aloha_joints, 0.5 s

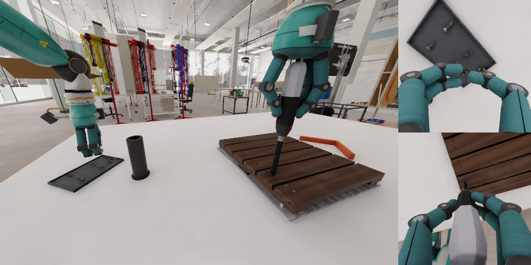R joints 109 74 -77 118 -79 86 -22, 437 -194 197, 1 -1 -100, 0 -100 1, 19, tips 0 -18 145, 12 18 146, -12 18 146. L joints 119 58 -124 80 -62 54 54, 574 274 46, 0 0 -100, 93 37 0, 6, tips 0 12 129, 12 -11 130, -12 -11 131. Torso joints 426. Base. Head -4 20. Camera 195 -7 241, 94 -7 -34, -8 -100 0
[2.070, 1.007, -2.172, 1.394, -1.086, 0.937, 0.947, 0.05, 0.000, 0.012, 0.129, 0.012, -0.011, 0.130, -0.012, -0.011, 0.131, 1.906, 1.294, -1.340, 2.060, -1.378, 1.510, -0.381, 0.15, 0.000, -0.018, 0.145, 0.012, 0.018, 0.146, -0.012, 0.018, 0.146, 0.426, 0.000, 0.000, 0.000, -0.076, 0.348]

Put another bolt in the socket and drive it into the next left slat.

[2.070, 1.006, -2.171, 1.393, -1.085, 0.938, 0.947, 0.05, 0.000, 0.012, 0.129, 0.012, -0.011, 0.130, -0.012, -0.012, 0.131, 1.900, 1.289, -1.343, 2.059, -1.386, 1.505, -0.380, 0.04, 0.000, 0.001, 0.136, 0.012, 0.004, 0.141, -0.012, 0.004, 0.141, 0.426, 0.000, 0.000, 0.000, -0.074, 0.348]
